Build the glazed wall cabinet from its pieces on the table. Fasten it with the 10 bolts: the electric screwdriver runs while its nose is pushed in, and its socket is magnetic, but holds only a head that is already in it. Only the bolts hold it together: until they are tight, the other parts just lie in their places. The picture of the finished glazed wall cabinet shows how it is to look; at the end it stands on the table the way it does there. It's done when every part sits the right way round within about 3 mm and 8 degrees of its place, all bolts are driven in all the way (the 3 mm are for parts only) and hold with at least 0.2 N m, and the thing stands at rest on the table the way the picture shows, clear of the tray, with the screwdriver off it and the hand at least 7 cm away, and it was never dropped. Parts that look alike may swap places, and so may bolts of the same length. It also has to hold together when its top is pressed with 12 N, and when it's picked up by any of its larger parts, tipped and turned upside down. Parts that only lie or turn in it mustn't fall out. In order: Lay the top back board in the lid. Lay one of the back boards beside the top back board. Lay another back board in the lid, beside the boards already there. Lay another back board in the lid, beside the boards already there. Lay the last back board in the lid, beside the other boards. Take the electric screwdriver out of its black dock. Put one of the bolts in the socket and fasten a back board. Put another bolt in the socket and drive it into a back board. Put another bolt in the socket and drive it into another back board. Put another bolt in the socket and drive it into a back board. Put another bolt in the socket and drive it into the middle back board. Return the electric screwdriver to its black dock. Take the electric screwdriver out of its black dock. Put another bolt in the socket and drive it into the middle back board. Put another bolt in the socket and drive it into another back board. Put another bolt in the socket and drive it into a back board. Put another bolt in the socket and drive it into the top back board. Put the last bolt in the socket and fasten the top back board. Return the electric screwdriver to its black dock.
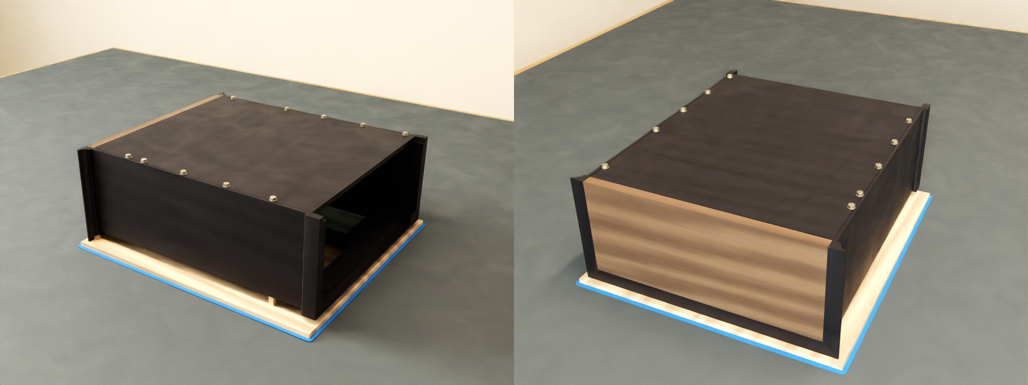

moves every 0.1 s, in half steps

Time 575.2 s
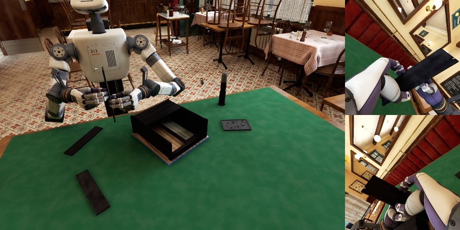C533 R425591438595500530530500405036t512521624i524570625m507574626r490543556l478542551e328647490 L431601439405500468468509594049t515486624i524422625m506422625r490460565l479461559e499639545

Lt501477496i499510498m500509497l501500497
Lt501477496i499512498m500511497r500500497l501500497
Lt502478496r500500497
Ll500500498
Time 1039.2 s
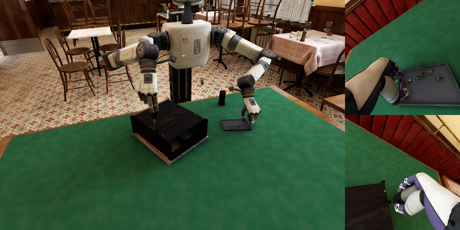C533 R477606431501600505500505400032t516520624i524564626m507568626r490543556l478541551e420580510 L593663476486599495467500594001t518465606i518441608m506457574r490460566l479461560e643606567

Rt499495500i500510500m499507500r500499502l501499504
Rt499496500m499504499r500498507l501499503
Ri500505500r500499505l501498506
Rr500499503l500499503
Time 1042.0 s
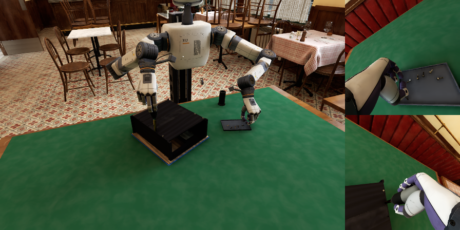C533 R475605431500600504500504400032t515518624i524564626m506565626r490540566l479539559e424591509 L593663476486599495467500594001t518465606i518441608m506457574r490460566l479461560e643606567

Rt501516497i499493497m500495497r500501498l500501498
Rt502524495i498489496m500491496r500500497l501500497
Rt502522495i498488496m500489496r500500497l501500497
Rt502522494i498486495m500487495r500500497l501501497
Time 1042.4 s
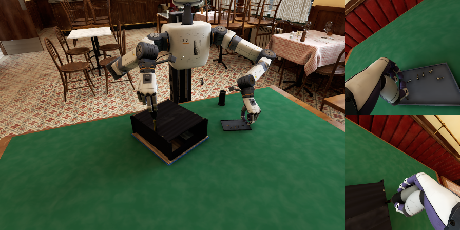C533 R475606431500600504500504400027t516523624i524563625m506565625r490540563l479539556e423591509 L593663476486599495467500594001t518465606i518441608m506457574r490460566l479461560e643606567

Rt501522494r500500497l500500498
Rr500500497l500500498
Rr500500497l500500498
Ri497487496l500501498
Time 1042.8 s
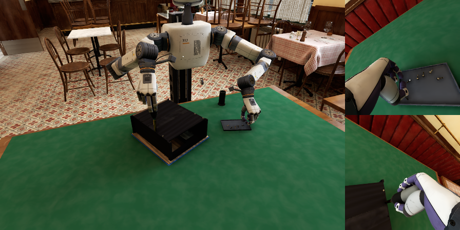C533 R475606431500600504500504400026t515523624i525563625m507565625r490540559l479540553e423591509 L593663476486599495467500594001t518465606i518441608m506457574r490460566l479461560e643606567

Rr500501497l500501498
Rt502522494
Rl500501499
Rr500501499l500501499
R500498500
R498496501r499501499l500501499
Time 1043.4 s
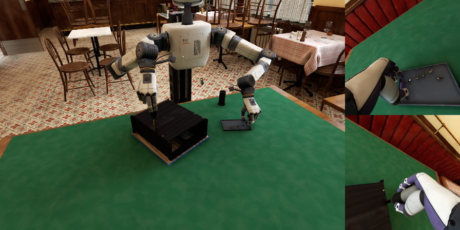C533 R475606431500600504500504400027t516523624i524563626m507565625r490542557l478541551e424591509 L593663475486599495467500594001t518465606i518441608m506457574r490460566l479461560e643606567

R498492499r499501499
R500488500r500502499
R500482500i497486495
R499474502r500501500
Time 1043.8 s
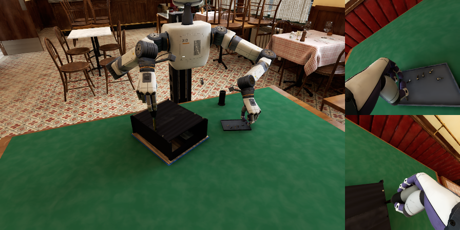C533 R475604431500600504500504400027t516522624i524563626m507564625r490543556l478542551e424591509 L593663475486599495467500594001t518465606i518441608m506457574r490460566l479461560e643606567

R499470502m499488495
R502472501
R502480499
hold
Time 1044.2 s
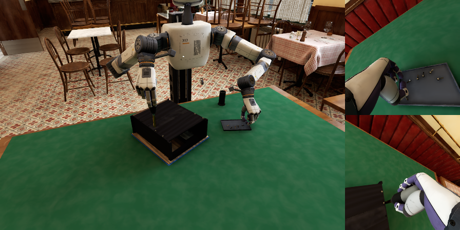C533 R475599431500600505500505400027t516522624i524563626m506564625r490543556l478542551e425589508 L593663475486599495467500594001t518465606i518441608m506457574r490460566l479461560e643606567

hold
R499498502
hold
hold
hold
hold
Rt501522494
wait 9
Ri498487496
hold
hold
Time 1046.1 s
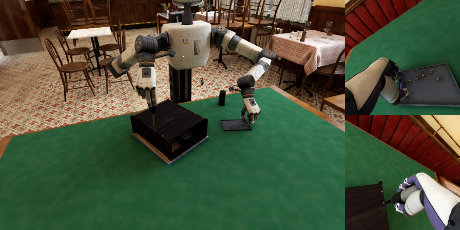C533 R475600431500600505500505400027t516522624i524563626m506564625r490543556l478542551e425589508 L593663475486599495467500594001t518465606i518441608m506457574r490460566l479461560e643606567

hold
hold
hold
hold
hold
hold
hold
Rt501522494
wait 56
L498502499
L496504499
L492508498
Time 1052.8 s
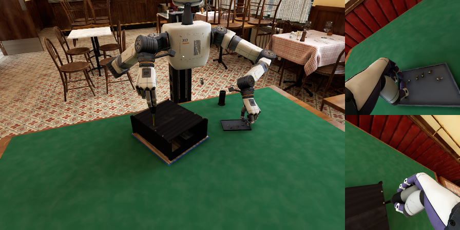C533 R475600431500600505500505400027t516522624i524563626m506564625r490543556l478542551e425589508 L592664475486599495467500594001t518465606i518441608m506457574r490460566l479461560e643607567

L492510498500498500500
L494510498
L496510499
L496510499
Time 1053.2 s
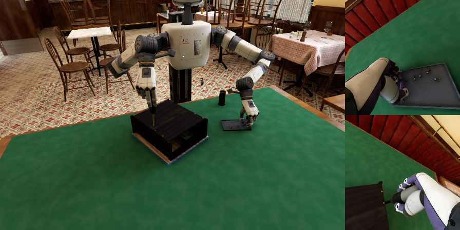C533 R475600431500600505500505400027t516522624i524563626m506564625r490543556l478542551e425589508 L591666475486599495466500594001t518465606i518441608m506457574r490460566l479461560e642608566

L498510501
L499510502
L499510502
L499510502
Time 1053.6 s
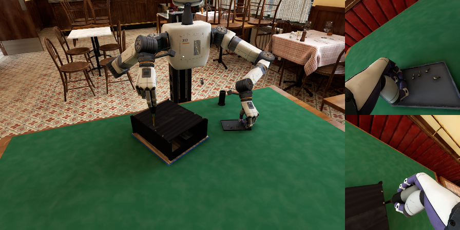C533 R475600431500600505500505400027t516522624i524563626m506564625r490543556l478542551e425589508 L591668475486599495466500594001t518465606i518441608m506457574r490460566l479461560e641609566

L498508501
L500508500
L500508500
L499500502
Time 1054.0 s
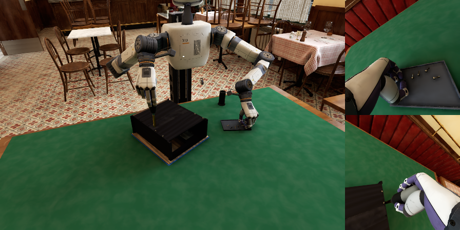C533 R475599431500600504500504400027t516522624i524563626m506564625r490543556l478542551e425589508 L591669475486599494466500594000t518465606i518441608m506457574r490460566l479461560e641610566

hold
hold
L502500501
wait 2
Ri498487495
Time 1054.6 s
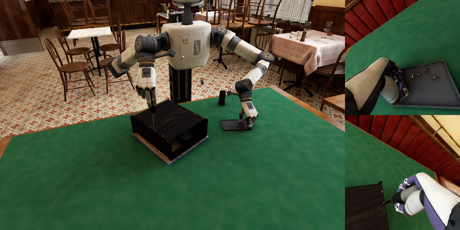C533 R475600431500600505500505400027t516522624i524563626m506564625r490543556l478542551e425589508 L591669475486599495466500594000t518465606i518441608m506457574r490460566l479461560e641609566

hold
hold
hold
L500502500
Lt500496500i501505500
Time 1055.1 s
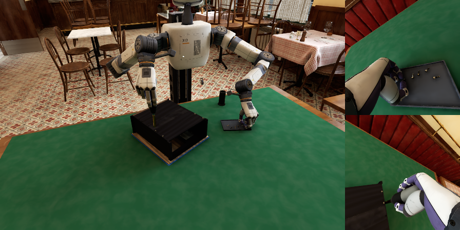C533 R475600431500600504500504400026t515522624i525562625m506564625r490543556l478542551e425589508 L591669475486599495466500594000t518465606i518442608m506457574r490460566l479461560e641609566

L500504500
Li501505500
Li500504500
Lt500498500
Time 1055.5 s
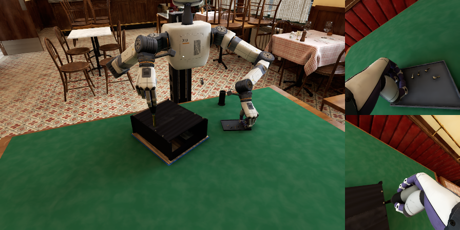C533 R475599431500600504500504400026t515522624i525562625m506564625r490543556l478542551e425589508 L591669475486599495466500594000t518461606i519447608m506457574r490460566l479461560e641610566

Lt500502500i499500500
Lt500499499i500502499m500500499r500500499l500500499
Lt500498498i500503498m500500497r500500497l501500497
hold
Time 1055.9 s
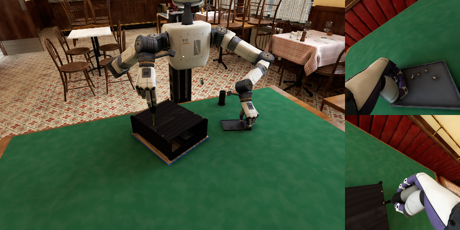C533 R475600431500600505500505400026t515522624i525562625m506564625r490543556l478542551e425589508 L591669475486599495466500594000t518461605i519448607m506457572r490460564l479461558e641610566

Lm500500497r500500497
Lm500500497r500500497l500500498
Lm500500497l500500498
Lm500500497r500500497l500500498
Rt502522494 Lm500500497l500499498
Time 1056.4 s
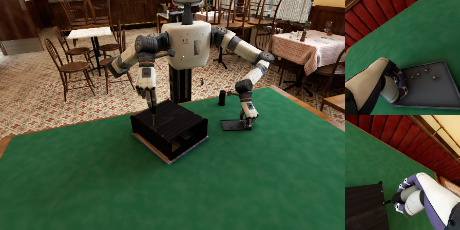C533 R475600431500600504500504400026t516522624i525562625m506564625r490543556l478542551e425589508 L591669475486599495466500594000t518461605i519448607m506457568r490460560l479461555e641610566

Lm500500497r500499498l500499498
hold
Lm500499498r500499499l500499499
Lr499499499l500499499
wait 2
R504496501 L500500500r500499499
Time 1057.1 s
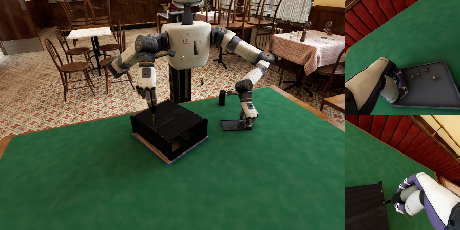C533 R475600431500600504500504400026t516522624i525562625m506564625r490543556l478542551e425589508 L591669475486599495466500594000t518461605i519448607m506456565r490458558l478459552e641610566

R520490508501500496500 L500492500
R541484517502500492500 L500480500499500502500
R563480526504502487500 L500470500498500508500i501503499
R579480535505502483500 L500468500499502516500
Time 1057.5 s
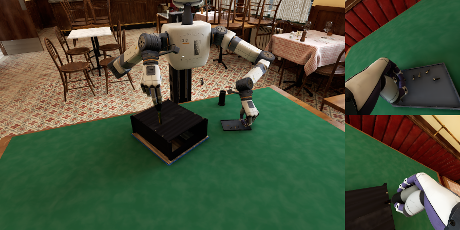C533 R482597434505600506500506400026t516522624i525562625m506564625r490543556l478542551e428589506 L591665475484598494466500594000t518461605i519448607m506456565r490458557l478459552e642609567

R593486537506502481500 L502474501499502523500
R602492537506502481500 L502478501498502527500i500503498
R603498538508500480500 L501484502498502529500t501497499
R602498542508500480500e543510484 L501484502499504531500
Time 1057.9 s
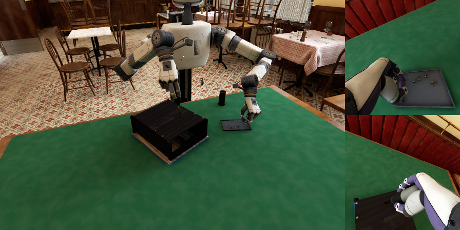C533 R502596442518598510500510401026t516522624i525562625m506564625r490543556l478542551e436591502 L590661475467594494468495595000t517461605i519448607m506456564r490458557l478459552e645608571

R602498542506502479500 L501484502499504531500
R603498540506502481500 L502482501498504529500
R603504540506502479500 L502484501498502529500
R601504539506502479500 L504484501499502529500
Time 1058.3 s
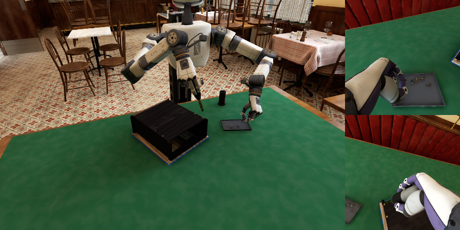C533 R524596450532594514500515401026t516522624i525562625m506564625r490543556l478542551e446594499 L590657475449586494472490595000t518461606i519448607m506456564r490458557l478459552e647608575

R601504539506502479500 L502484501499502531500e510496516
R602502542506500479500 L499484502498504529500
R604502542506500479500 L502484501498504529500
R602502542504502480500e557516497 L501484502499504529500
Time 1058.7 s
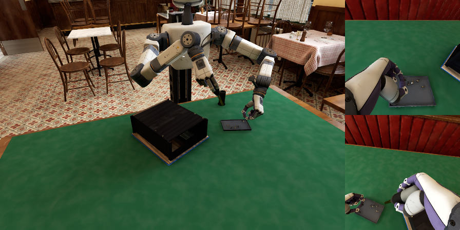C533 R545597458545587518502519402026t516522624i525562625m506564625r490543556l478542551e458598498 L589654475432573495477485596000t518461606i519448607m506456564r490458557l478459552e649608578

R593504539506502481500 L500484500499502529500
R581508535505500483500 L498484501499502529500
R558514524504500489500 L500484500499502529500
R540518514 L500484500499504531500
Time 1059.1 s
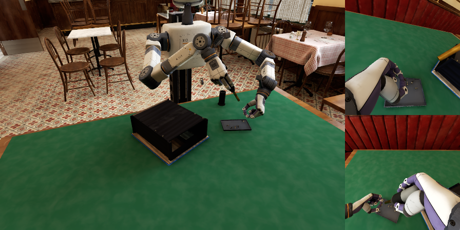C533 R562599465554581520504522402026t516522624i525562625m506564625r490543556l478542551e468602498 L589650475419558496481481596000t518461606i519448607m506456564r490458557l478459552e648611580

R519514506 L500484500499504529500
L498484501499504529500
Rt503522494 L498484501499502529500
L498486501501502530500
